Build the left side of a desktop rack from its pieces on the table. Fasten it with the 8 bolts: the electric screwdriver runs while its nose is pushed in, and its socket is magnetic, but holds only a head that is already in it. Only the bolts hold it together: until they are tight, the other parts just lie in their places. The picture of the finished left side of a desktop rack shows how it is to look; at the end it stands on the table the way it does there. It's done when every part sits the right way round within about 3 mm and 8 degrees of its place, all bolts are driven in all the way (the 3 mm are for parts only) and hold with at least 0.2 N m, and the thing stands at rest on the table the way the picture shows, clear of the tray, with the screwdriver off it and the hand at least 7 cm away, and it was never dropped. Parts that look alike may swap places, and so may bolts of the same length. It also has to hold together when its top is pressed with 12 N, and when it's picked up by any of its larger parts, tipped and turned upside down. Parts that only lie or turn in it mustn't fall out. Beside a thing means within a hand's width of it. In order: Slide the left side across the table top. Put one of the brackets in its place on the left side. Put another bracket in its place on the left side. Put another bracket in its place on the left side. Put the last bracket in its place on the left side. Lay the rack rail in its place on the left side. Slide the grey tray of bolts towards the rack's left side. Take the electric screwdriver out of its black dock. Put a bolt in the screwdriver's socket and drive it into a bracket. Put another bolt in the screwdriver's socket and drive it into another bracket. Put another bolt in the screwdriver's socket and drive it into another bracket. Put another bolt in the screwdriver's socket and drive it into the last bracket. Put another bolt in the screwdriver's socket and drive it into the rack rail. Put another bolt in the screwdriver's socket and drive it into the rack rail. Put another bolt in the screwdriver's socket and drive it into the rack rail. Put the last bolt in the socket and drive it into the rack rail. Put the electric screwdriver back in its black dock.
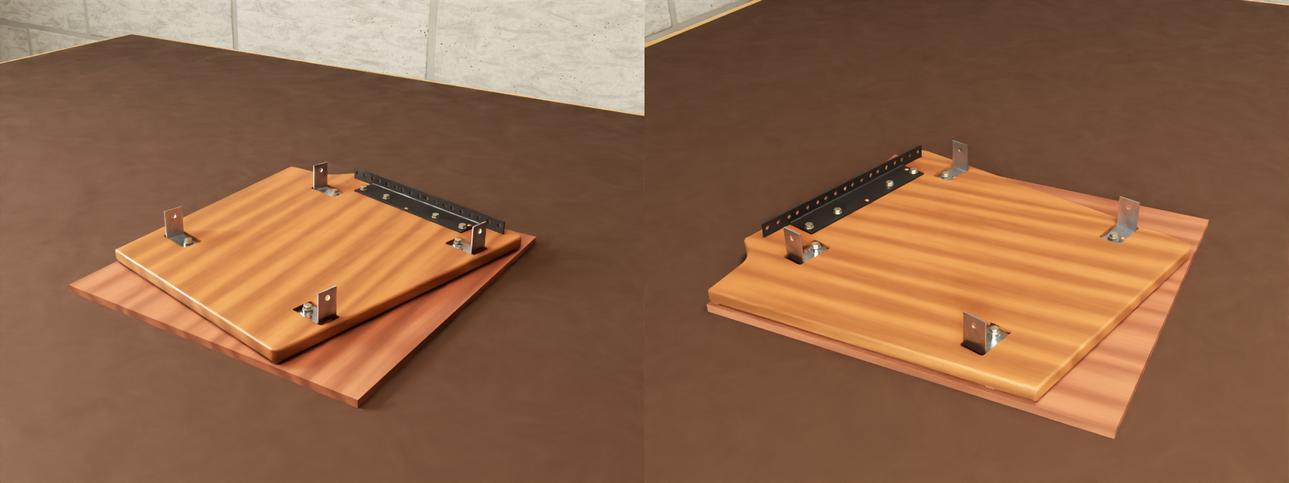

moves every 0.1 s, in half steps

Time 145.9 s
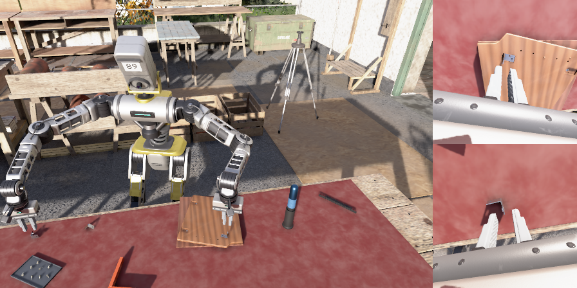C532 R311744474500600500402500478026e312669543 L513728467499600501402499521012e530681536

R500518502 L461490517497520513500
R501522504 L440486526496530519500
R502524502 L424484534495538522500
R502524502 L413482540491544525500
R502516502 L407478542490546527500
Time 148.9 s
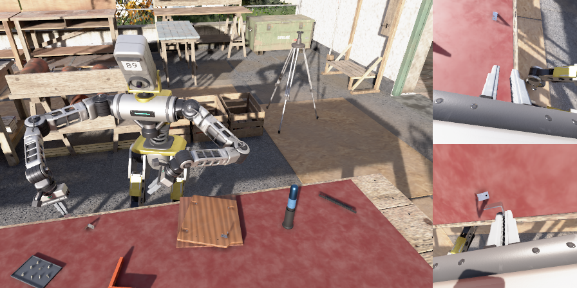C532 R347732485526597502405526483003e306664549 L432714500430571498495499600020e528693541

R597486529503506477500e500502500
R597486529503504477500
R596484527503504479500
R596488527503504479500
R596486525503504479500
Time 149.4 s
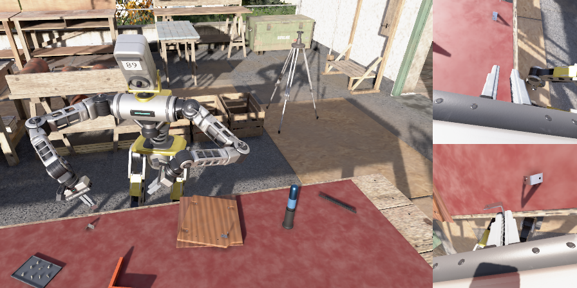C532 R374728493545589503411545488003e307666548 L432714500430571498495499600020e528693541

R594486526503504477500
R594484528503504477500
R595482530503504479500e516508482
R596480527503504479500
R594482526504502481500
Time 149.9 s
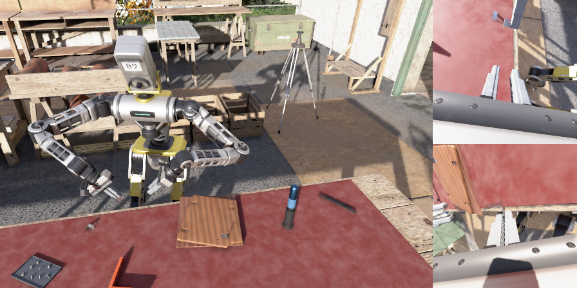C532 R400724500562579503422562493003e312669543 L432714500430571498495499600020e528694541

R587488521505502485500
R579494515503502487500
R568498509
R553500507
R536500504
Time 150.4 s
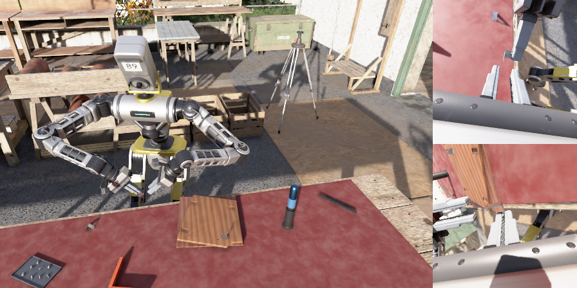C532 R422722505570571504429570496003e321672536 L432714500430571497495499600020e528694541

R521500501
R510500500
hold
hold
hold
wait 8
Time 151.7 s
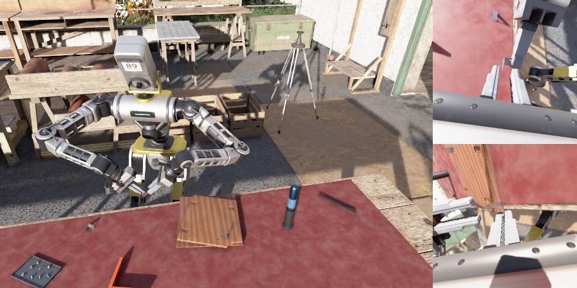C532 R425722505570571504429570496003e323672535 L432714500430571497495499600020e528694541

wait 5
L496502499
L493506497498500500493
L487510497
L485514495
L483514496498500502500
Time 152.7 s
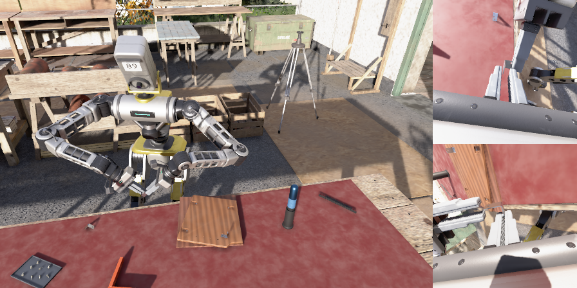C532 R425722505570571504429570496003e323672535 L430716499430571497495500600013e526696540

L483514496
L489512498
L494506499
hold
L498500498
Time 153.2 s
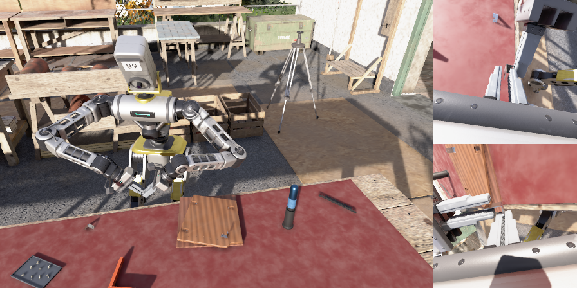C532 R425722505570571504429570496003e323672535 L427718498429570497495500600013e524698539

L500500498500500500487
L500500500
hold
hold
hold
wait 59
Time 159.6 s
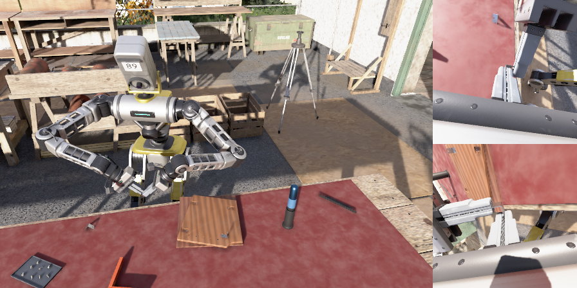C532 R425722505570571504429570496003e323672535 L427718498429570497495500600000e524698539

R500500502500500500514
R500500502500500500509
hold
hold
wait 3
R496496499
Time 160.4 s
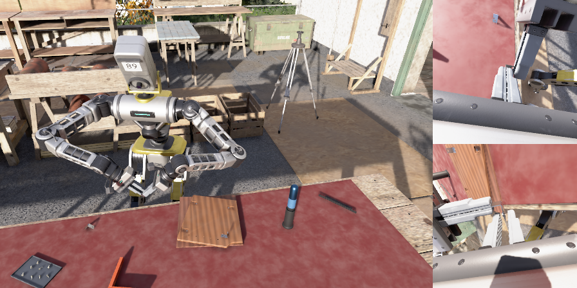C532 R425722505570571504429570496012e323672535 L427718498429570497495500600000e524698539

R489488498
R477480497502502500500
R466478495505506503528
R452484488513514511500 L505502497495504497500
R442494480520526518500e484462510 L512506491490512492500
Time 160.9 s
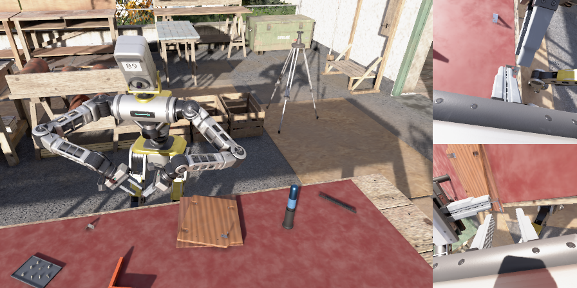C532 R418718504568573503427568503040e318668537 L427718498429571497497501600000e524698539

R430510471529540528500 L523510483480524484500
R421526467537552535500 L532512476472534478500
R418534463537560539500 L544516469465546473500
R417534459534566540500 L551518464462556468500
R417534459530568540500 L555520463461562466500
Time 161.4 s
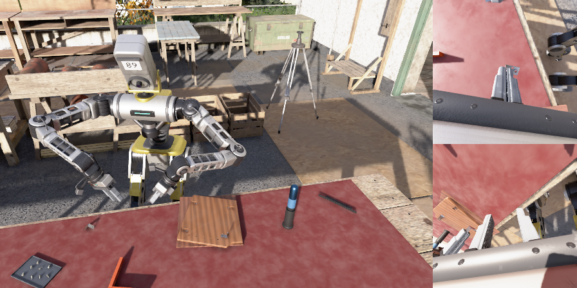C532 R397724495543590501426534558040e318658537 L437722491445584499535524591000e523692535

R415536460525570539500 L555518461466564467500
R417534459519572539500 L557518461470566466500
R419534459513572538500 L555518461472568467500
R428538465508562533500e529486483 L555518463476570468500
R441542474504552528500 L556516467482572467500
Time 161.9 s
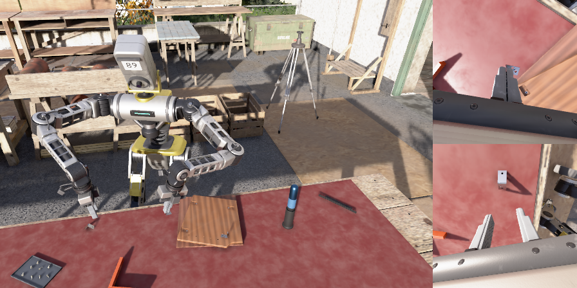C532 R377732485512599500468504595040e324653534 L451727482469595500583527549000e520687528

R460542485502536520500 L554516467486570466500
R478542493500520510500 L552516466489568470500
R491534498499508504500 L545524471494558475500
R498522498 L534528478498544480500
L519530485499528488500
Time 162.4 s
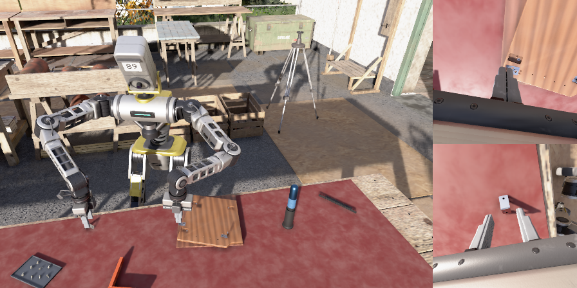C532 R369743482500600500490500600040e327656531 L465733473498600502599502487000e516684524

R502504500 L510530491499514494500
L505524497
L500516500
L498508500
hold
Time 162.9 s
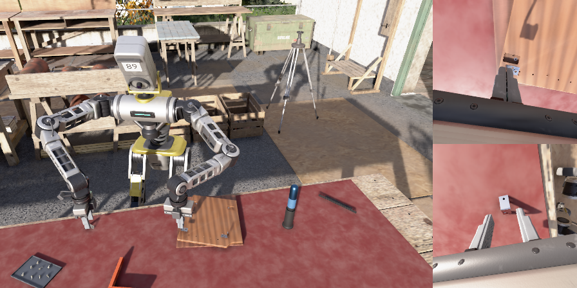C532 R369744481500600500490500600040e328656531 L467738472500600501598500481000e516686524

hold
hold
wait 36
L501504504506500499500
L500508510514500497500
L499512515521502495500
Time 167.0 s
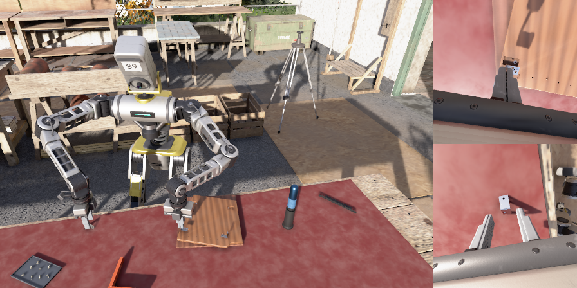C532 R369743482500600499490500600040e328656531 L467739473502600508598500481000e514686523

L498514517523502495500
L499514513518500496500
L499514506510500498500
L500510502
L500506500
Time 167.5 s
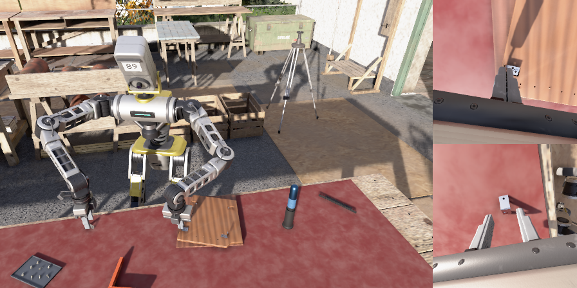C532 R369743482500600499490500600040e328656531 L466742475504598519598500480000e510687520

L502504498
hold
L499500496
L499500496
L499500496498500500500
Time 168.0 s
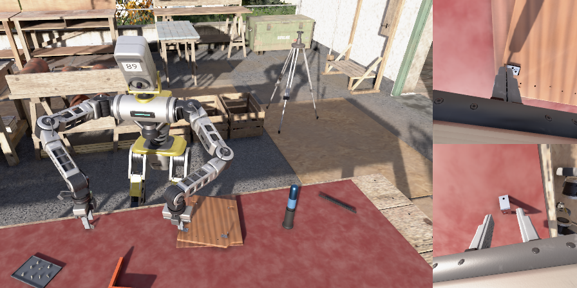C532 R369743482500600499490500600040e328656531 L466743475504598519598500480000e509687520

hold
L500502498492500502500
L500502498486500501500
L500502500482500502500
L500502502480500504500
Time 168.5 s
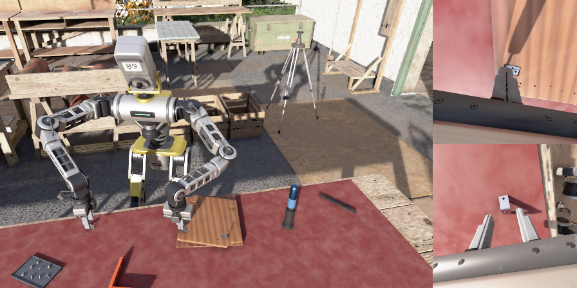C532 R369743482500600499490500600040e328656531 L466743475503600509598499480000e513687522

L500502502485500505500
L500502502488500503500
L502502502
L504502501
L504502499
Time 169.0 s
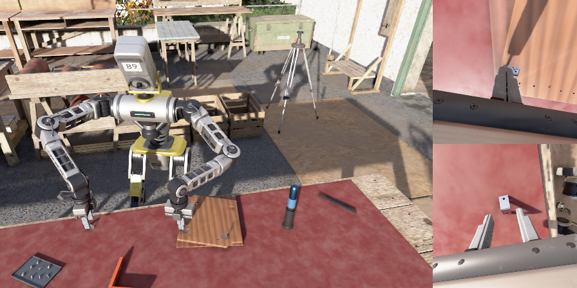C532 R369744482500600500490500600040e328656531 L467744475502600502598499480000e517688525

L504502499
L502502500
R500500500 L502502500500500500500
L500502502
L500504502
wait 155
L500504500500500500514
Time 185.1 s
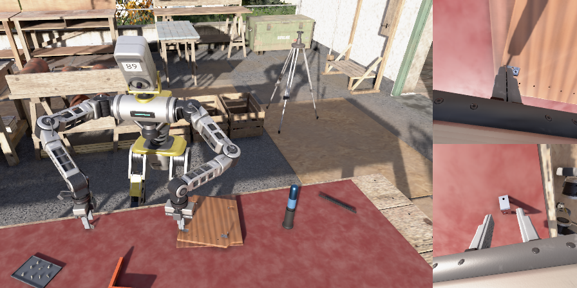C532 R369743482500600499490501600040e327656531 L467744475501600502598499480000e517688526

R500504500 L500504500500500500512
R500508502
R501514504
R501522504
R502526502500502500500
